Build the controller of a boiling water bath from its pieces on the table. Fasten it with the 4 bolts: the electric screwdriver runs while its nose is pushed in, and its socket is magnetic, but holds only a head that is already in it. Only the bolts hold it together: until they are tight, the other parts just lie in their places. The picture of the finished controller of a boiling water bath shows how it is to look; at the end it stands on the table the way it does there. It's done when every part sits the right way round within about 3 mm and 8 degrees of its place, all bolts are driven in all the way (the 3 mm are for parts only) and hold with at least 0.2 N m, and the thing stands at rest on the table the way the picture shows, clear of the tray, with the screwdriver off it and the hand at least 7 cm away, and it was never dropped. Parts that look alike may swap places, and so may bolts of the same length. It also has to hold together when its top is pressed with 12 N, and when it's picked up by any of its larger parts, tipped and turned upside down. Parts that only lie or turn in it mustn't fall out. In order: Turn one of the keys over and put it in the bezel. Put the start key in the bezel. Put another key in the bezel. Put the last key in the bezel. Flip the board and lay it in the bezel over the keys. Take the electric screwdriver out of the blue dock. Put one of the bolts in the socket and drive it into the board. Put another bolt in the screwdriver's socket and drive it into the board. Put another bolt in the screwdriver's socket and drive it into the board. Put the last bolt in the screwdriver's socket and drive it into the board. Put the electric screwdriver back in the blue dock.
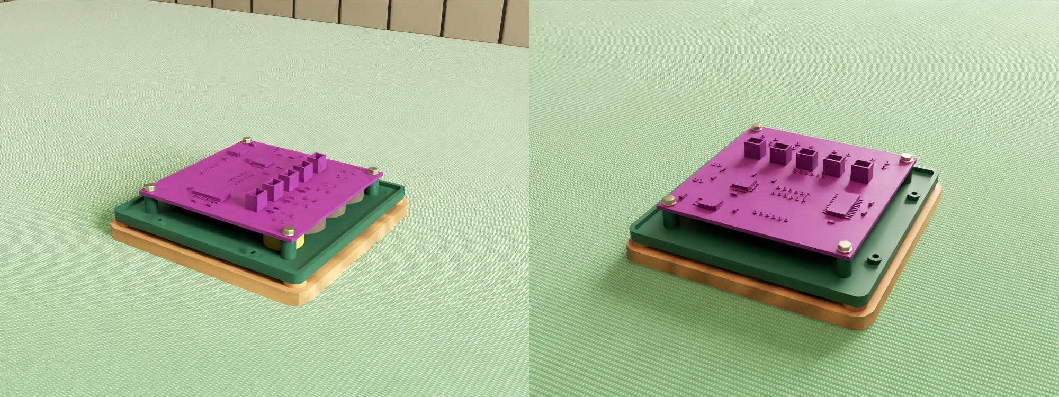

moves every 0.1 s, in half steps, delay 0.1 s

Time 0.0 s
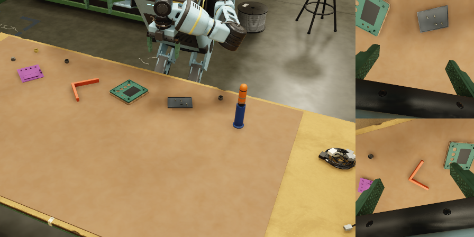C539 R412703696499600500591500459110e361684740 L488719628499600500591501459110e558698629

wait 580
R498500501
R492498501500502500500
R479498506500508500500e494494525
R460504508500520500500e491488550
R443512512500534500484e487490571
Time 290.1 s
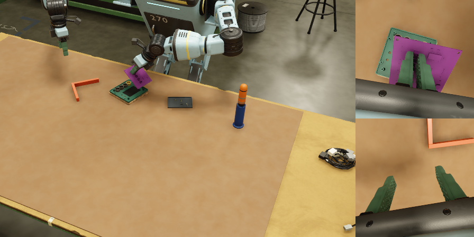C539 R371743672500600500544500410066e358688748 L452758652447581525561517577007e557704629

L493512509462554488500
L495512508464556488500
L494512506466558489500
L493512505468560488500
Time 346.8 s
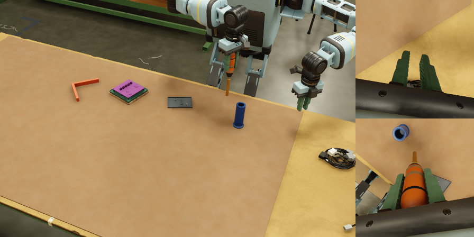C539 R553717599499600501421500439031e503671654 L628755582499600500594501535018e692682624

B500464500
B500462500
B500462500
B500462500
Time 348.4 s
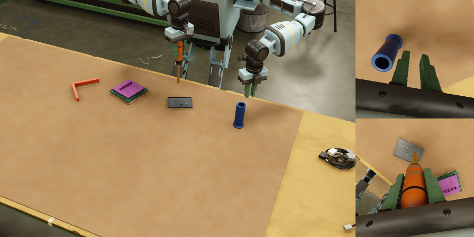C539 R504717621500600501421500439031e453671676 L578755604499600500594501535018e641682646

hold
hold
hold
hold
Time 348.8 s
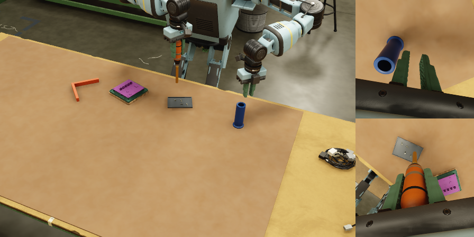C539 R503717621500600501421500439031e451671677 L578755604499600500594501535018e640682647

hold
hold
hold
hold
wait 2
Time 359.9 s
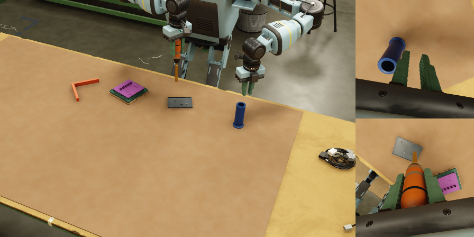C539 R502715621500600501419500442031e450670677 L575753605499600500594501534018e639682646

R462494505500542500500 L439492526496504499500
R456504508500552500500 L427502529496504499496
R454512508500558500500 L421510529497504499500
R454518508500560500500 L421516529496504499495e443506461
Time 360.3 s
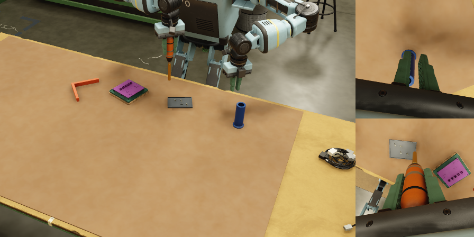C539 R495714622500600501406500466031e444670679 L564752610500600498595501533014e633682641

R454520508500558500500 L422522533496504499500
R457522509500558500500 L424524532496502499500
R458520509500560500500 L424524530496502499500
R460526508500560500500 L425526527496504499500
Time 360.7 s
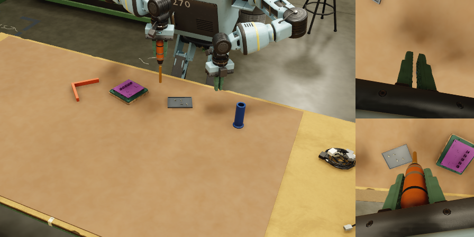C539 R484719624500600500401500515031e435672682 L545757617501600494595501530008e621685633

R460528506500560500500 L423528528496504499500
R463526505500554500500 L423532528495504498500
R468524505500546500500 L425536527495504498500
R476518504500534500500 L429540526496504499500e422522490
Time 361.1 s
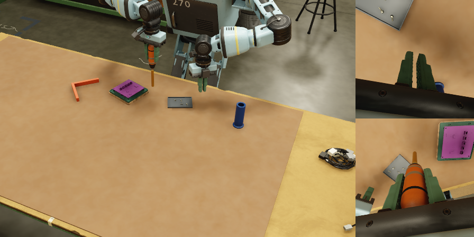C539 R476725625500600500416500555031e428676685 L528763623502600491596500527008e604690627

R486510503500522500500 L432544523496504499500
R494504502500510500500 L440544522496504499500
L450546520
L461542516498502501500
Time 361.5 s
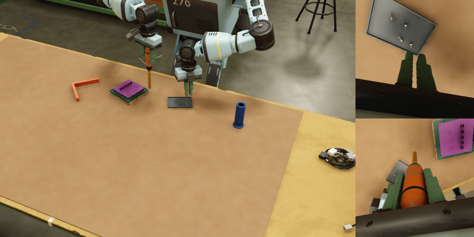C539 R473728626500600500425500566031e425677687 L514773628503599488597500525008e588695626

R500496500500500500500 L472538512498502501500
L483528506
L492518503
L496510501
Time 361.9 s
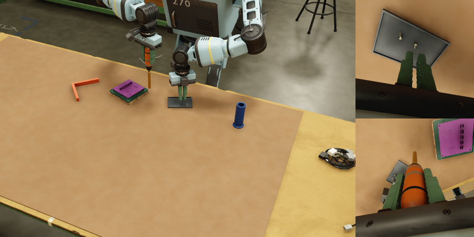C539 R473728626500600500425500566031e425677687 L509780630503599487597500524008e580700627

hold
hold
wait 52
L501504502
L501508502499498498500
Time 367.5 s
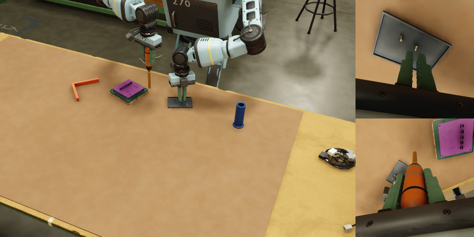C539 R473728626500600500425500566031e425677687 L509781630503599487597500524008e580701627

L498510501499496498500
L498510501500496500500
L501512502
L501510502
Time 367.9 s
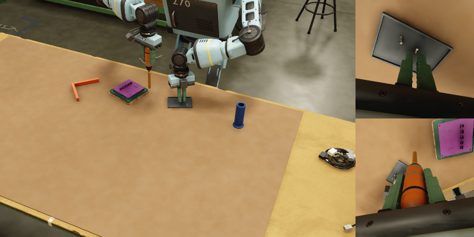C539 R473728626500600500425500566031e425677687 L508783630504599487597500526008e579702628

L500510500
L500510500
hold
L500500500
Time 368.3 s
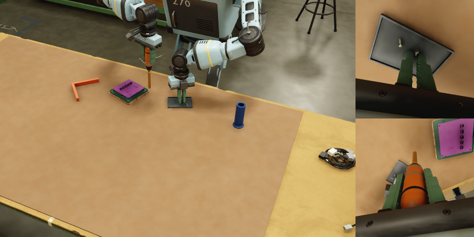C539 R473728626500600500425500566031e425677687 L508784630503599487597500526008e578703628

hold
hold
hold
hold
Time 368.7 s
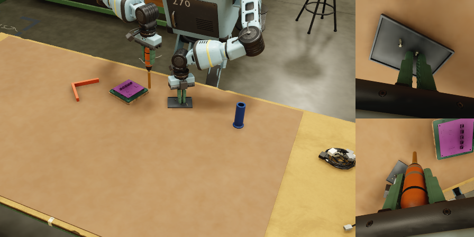C539 R473728626500600500425500566031e425677687 L508784630504599487597500526008e578703628

hold
hold
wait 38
L500500500500500500492
hold
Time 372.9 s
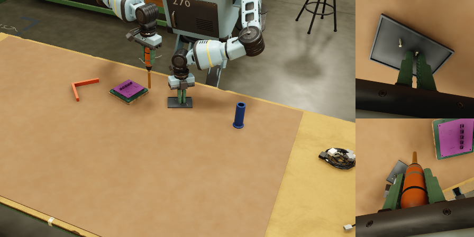C539 R473728626500600500425500566031e425677687 L508784630504599487597500526008e578703628

hold
L500496500
L500488500
L493480498504496505500
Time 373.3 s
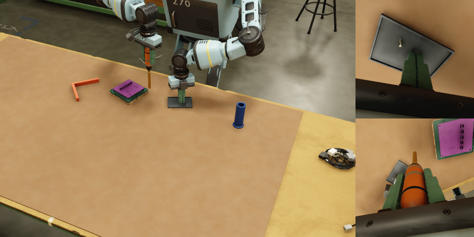C539 R473728626500600500425500566031e425677687 L508784630504599487597500526001e578703628

L486474497508494510500
L478472493517490517500
L471472491527486526500
L464478488535482532500
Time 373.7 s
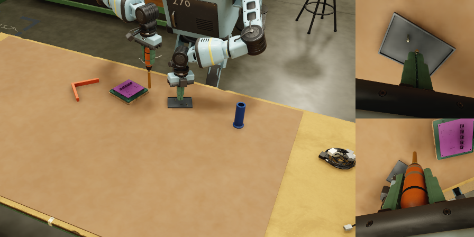C539 R473728626500600500425500566031e425677687 L505779629497600494595505530001e581702628

L457484488540480534500
L450488486545478535500
L448490487547478534500
L449494489546480532500
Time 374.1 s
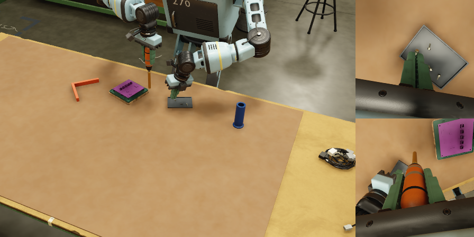C539 R473728626500600500425500566031e425677687 L497775627472594520587516547002e586706629

L450498493543482531500
L450498497547484530500
L448496498548484527500
L448496502550486526500
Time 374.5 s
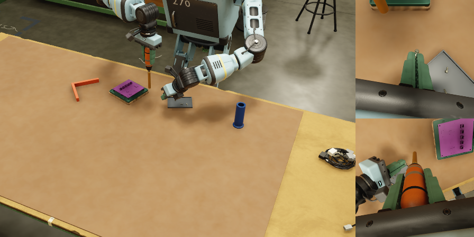C539 R473728626500600500425500566031e425677687 L486774624448573543575515564002e582716633

L449498506549488525500
L454500508542490521500
L462498512529492515500
L472498510517496506500
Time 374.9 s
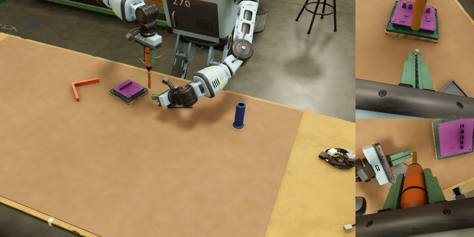C539 R473728626500600500425500566031e425677687 L475773625432544559567504574002e569724640

L484500508507500502500
L492500503
hold
hold
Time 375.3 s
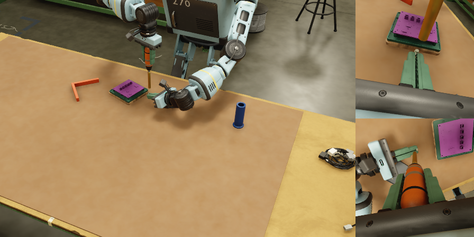C539 R473728626500600500425500566031e425677687 L471773627430537561566500575002e563725642

hold
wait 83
R498504501
R495516504
R493524505
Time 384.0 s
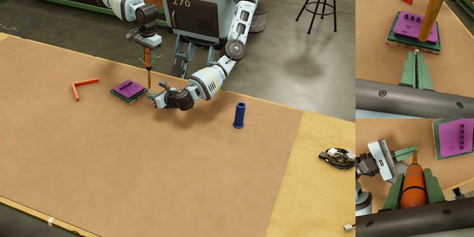C539 R472729626500600500425500566031e425677687 L471773627430537561566500575002e563725642

R493526505
R495520504
R497514503
R498506501 L500498500
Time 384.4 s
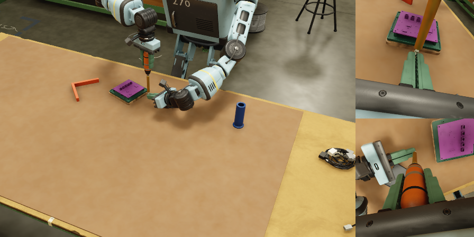C539 R471734627500600500425500566031e424680688 L471773627430537561566500575002e563725642

hold
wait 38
R501500502
R501502502
R500502500500498500500
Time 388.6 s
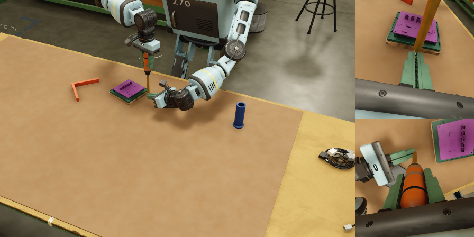C539 R471735627500600500425500566031e423680688 L471773627430537561566500575002e563725642

R502500499500494500500
R503500501500492500500
R501500502500494500500
R498500501500494500500
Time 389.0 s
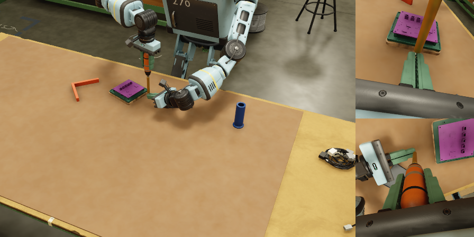C539 R471735627500600500423500563031e423681688 L471773627430537561566500575002e563725642

R498500501500492500500
R498500501500492500500
R500500500500494500500
R500500500500494500500
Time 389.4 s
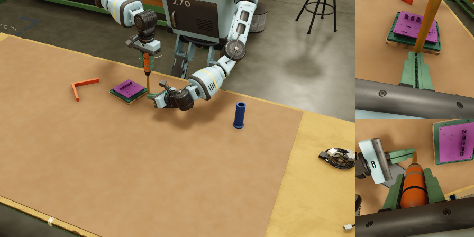C539 R471735627501600500419500559031e423681688 L471773627430537561566500575002e563725642

R502500499500492500500
R502500499500492500500
R502502499500492500500
R500502500500490500500
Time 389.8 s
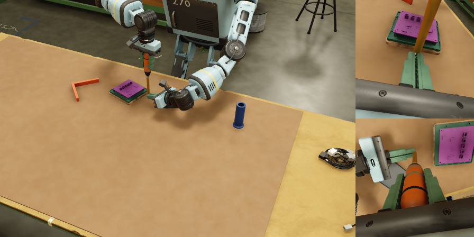C539 R471735627500600500416500555031e423681688 L471773627430537561566500575002e563725642

R498502501500484500500
R498500501500482500500
R498500501500482500500 L500498500501500502500
R500500500500482500500 L500498500
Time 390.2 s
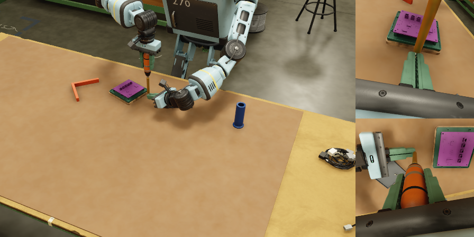C539 R471736627500600500411500546031e423681688 L471773627430537561566500575002e563725642

R500500500500482500500
R500500500500482500500
R500500500500480500500
R500500500500482500500
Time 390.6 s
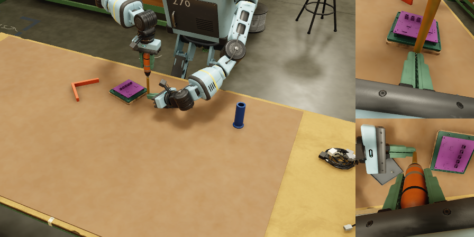C539 R471736627500600501406500533031e423681688 L471773627430537561566500575002e563725642

R502500499500482500500
R500500500500482500500
R500500500500482500500
R500498500500482500500
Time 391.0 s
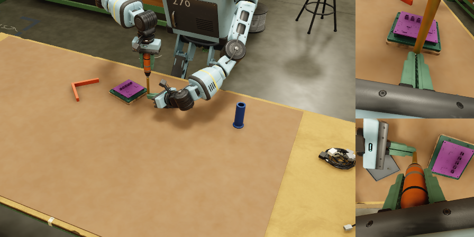C539 R471736627500600501402500520031e424681688 L471773627430537561566500575002e563725642

R500498500500482500500
R500498500500488500500
hold
hold
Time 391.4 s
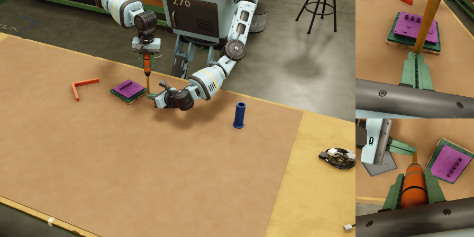C539 R471736627500600501400500508031e423681688 L471773627430537561566500576002e563725642

hold
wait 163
L500500500500500500514
L500500500500500500510
hold
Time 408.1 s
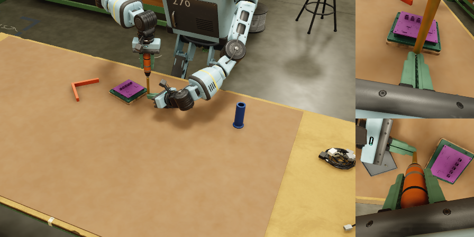C539 R471736627500600501400500508031e423681688 L471773627430537561566500575004e563725642

hold
R501498502
R497496503
R492492507
R488486513500502500500 L501500502
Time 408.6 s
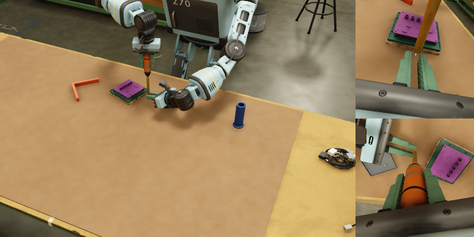C539 R471736627500600501400500508031e423681688 L471773627430537561566500575012e563725642

R486486520500506500500 L501502502
R484488527500512500500
R484492533500520500500 L499502503
R487498539500532500500 L494500506499500498500
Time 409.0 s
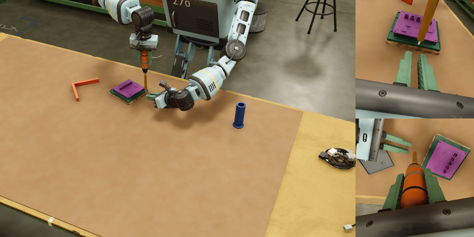C539 R468733631500600500401500513031e419680691 L471773627430537561566500575012e563726642

R490504544500538500500 L488500513497500497503
R490510548502542499500 L478496521494500494500
R489514546502542499500 L469494531492500490492
R492516543500540500500 L462492537491500488500
